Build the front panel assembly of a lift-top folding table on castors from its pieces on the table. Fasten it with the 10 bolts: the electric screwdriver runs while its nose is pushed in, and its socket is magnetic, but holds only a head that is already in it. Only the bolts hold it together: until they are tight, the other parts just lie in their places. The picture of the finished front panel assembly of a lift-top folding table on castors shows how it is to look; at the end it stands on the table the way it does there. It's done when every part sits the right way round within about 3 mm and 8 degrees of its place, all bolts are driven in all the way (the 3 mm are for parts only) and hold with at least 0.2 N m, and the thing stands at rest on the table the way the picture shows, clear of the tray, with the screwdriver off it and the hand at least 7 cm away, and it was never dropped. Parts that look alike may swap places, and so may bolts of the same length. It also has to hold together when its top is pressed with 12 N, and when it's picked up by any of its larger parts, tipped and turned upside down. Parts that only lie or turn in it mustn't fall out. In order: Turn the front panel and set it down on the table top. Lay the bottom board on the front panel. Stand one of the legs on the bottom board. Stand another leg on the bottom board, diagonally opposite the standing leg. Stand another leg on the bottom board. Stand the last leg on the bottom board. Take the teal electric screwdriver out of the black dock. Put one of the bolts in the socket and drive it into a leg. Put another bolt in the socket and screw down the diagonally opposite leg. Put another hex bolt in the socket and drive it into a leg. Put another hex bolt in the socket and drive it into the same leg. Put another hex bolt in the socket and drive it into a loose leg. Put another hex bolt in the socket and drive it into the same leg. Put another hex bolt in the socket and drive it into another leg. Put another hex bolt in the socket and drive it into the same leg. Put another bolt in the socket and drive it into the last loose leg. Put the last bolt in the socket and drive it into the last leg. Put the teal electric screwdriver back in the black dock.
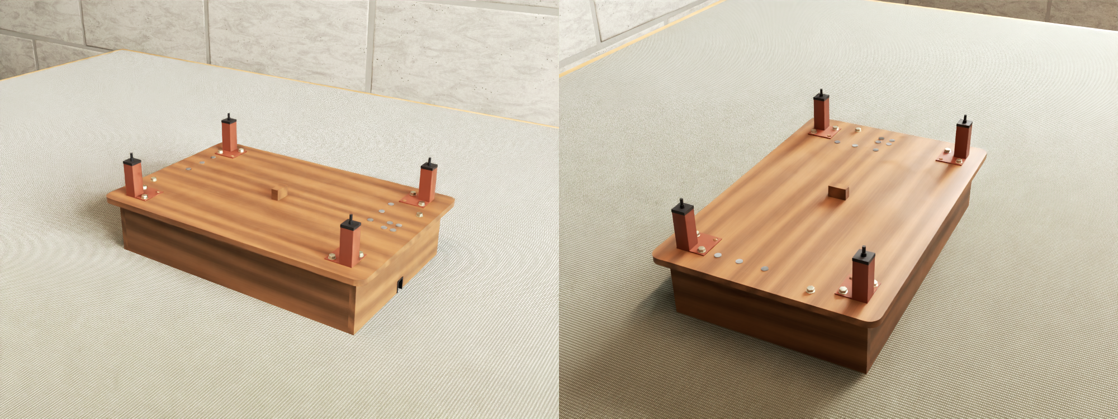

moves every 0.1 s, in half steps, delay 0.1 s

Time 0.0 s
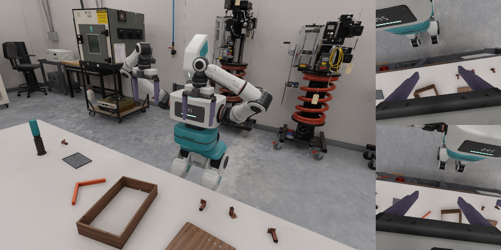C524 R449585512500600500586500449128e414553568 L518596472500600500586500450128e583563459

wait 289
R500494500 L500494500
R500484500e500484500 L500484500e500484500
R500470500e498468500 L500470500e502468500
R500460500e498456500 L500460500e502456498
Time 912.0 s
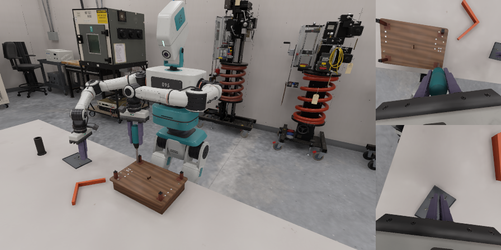C524 R361667493495600501484500401007e357582565 L442628472499600499403500523037e512560444

hold
L500506502
hold
L500508500
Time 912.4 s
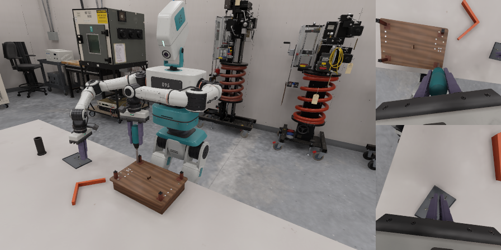C524 R361667493495600501484500401007e357582565 L442628472499600499403500523037e512560444

hold
hold
L500506502
hold
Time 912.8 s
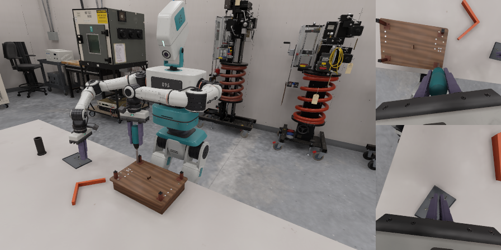C524 R361667493495600501484500401007e357582565 L442628472499600499403500523037e512561444

hold
hold
L500506502
hold
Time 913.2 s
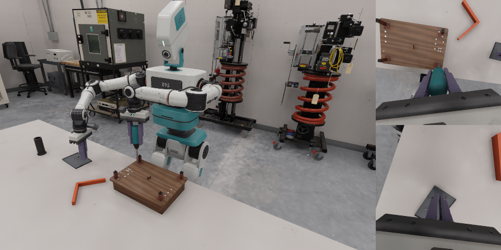C524 R361667493495600501484500401007e357582565 L442628472499600499403500523037e512561444

hold
L500506500
hold
hold
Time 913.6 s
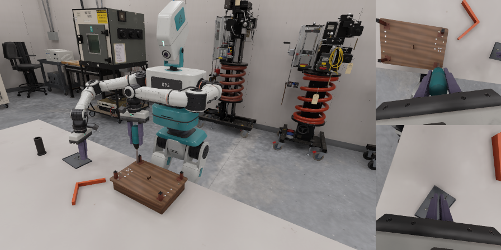C524 R361667493495600501484500401007e357582565 L442628472499600499403500524037e512561444

hold
L500506500
hold
L500508500
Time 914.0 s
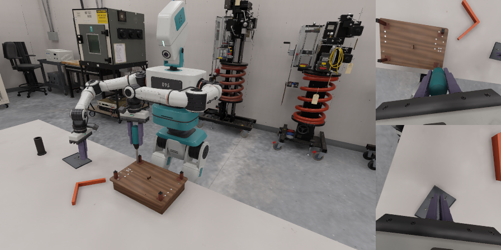C524 R361667493495600501484500401007e357582565 L442628472499600499403500524037e512561444

hold
L500506502
hold
hold
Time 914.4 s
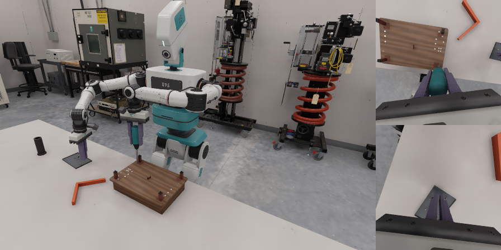C524 R361667493495600501484500401007e357582565 L442629472499600499403500523037e512561444

hold
hold
L500508500
hold
hold
hold
hold
hold
hold
L500508502
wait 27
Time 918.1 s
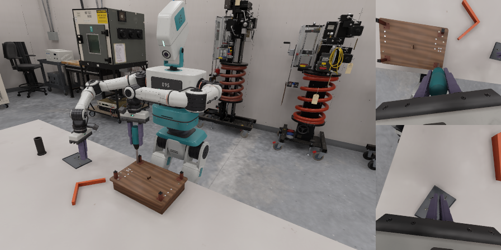C524 R361667493495600501484500401007e357582565 L442629472499600499403500523037e512561444

hold
hold
hold
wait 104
R498500500500502500500
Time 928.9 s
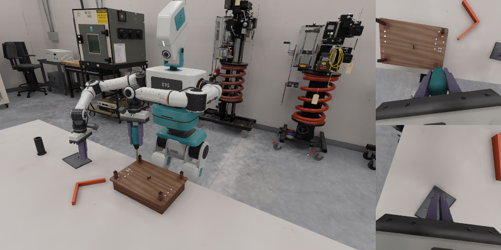C524 R361667493495600501484500401007e357582565 L442629472499600499403500523037e512561444

R498500500500508500500
R496500502500520498500
R494500504500536498500
R491500507500552498503
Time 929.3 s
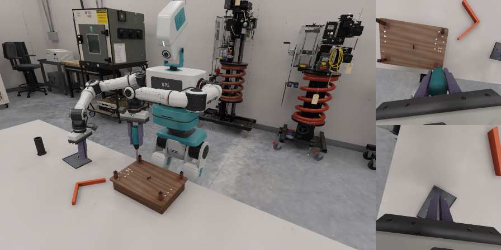C524 R361666494495600501473500404007e357582566 L442629472499600499403500523037e512561444

R489502509498566498503
R489500511498574498503
R489500511500576498503
R489500511500578498497
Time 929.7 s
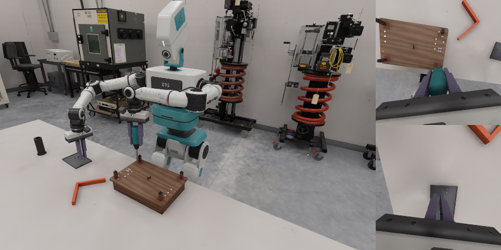C524 R358666496498600502430500429009e357582567 L442629472499600499403500523037e512561444

R489500511500578500500
R487500513500578500500
R487502513500578500500e499494508
R489502511502576498500
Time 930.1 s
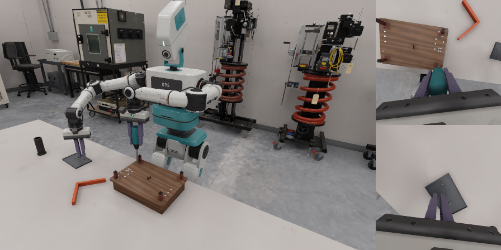C524 R356666499500600503402500481003e357583570 L442629472499600499403500523037e512561444

R489500509502576498500
R487500511502576500500
R489500509502568500500
R493502509502556500500
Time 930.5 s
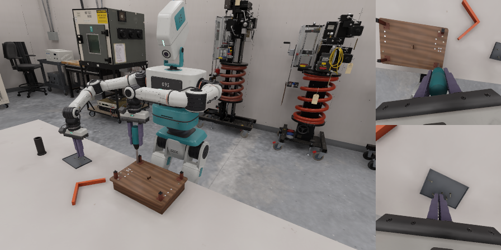C524 R353666501502600503407501537003e357582571 L442629472499600499403500523037e512561444

R495502506502540500500
R494500502502524500500
R498500500502512500500
R500500500
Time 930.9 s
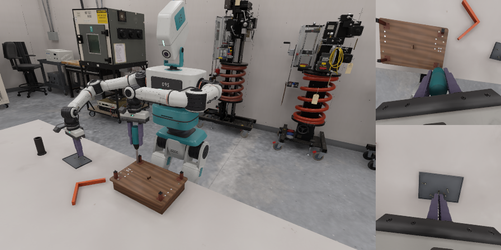C524 R352666502504600504421500561003e357583572 L442629472499600499403500523037e512561444

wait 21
R500500500500500500504
hold
hold
hold
hold
hold
hold
hold
hold
hold
hold
hold
hold
hold
R500504500500498500500
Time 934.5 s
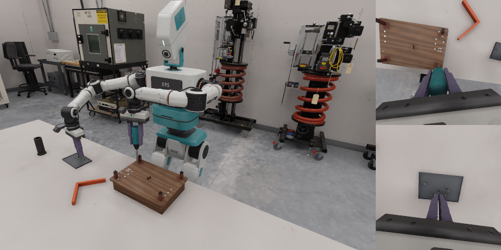C524 R353666502504600504421500561005e357583572 L442629472499600499403500523037e512561444

R498510500500494500500
R498516500500490500500
R500520502500490500500
R502518502500492500500
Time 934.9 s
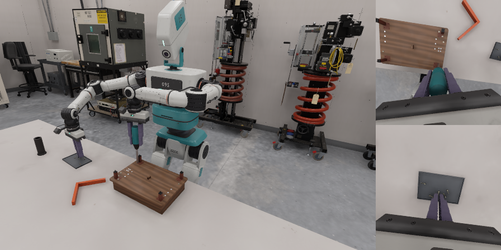C524 R352669502503600505418500557005e357583572 L442629472499600499403500523037e512561444

R500514500
R500510500
R500508500
hold
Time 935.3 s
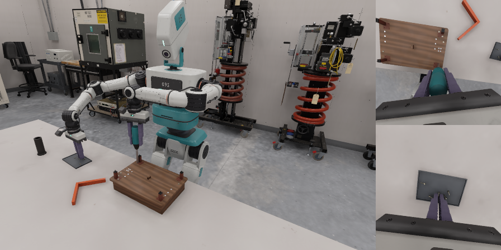C524 R353672502503600505416500555005e358584571 L442629472499600499403500523037e512561444

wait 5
R498502500500500500497
hold
hold
hold
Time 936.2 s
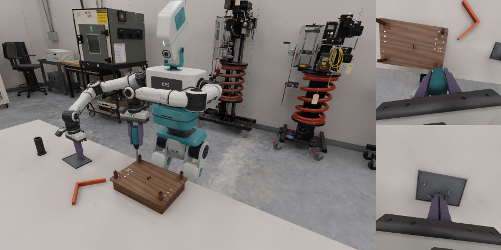C524 R352672502503600505416500555001e358585571 L442629472499600499403499523037e512561444

hold
hold
R500502500500500500504
hold
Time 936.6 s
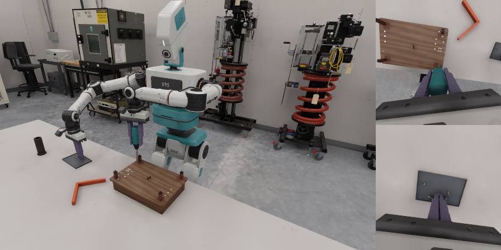C524 R352672502503600505416500555001e358585571 L442629472499600499403499523037e512561444

hold
hold
hold
hold
hold
